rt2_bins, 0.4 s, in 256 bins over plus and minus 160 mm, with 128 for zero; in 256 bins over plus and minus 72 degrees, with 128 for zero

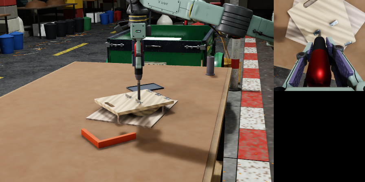R 760 191 194, 0 1 -100, 31 -95 -1, 29. Base. Camera 386 1511 483, 27 -92 -28, -96 -27 -2

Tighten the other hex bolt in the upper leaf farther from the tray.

0 128 128 128 128 128 128 223 128 128 128
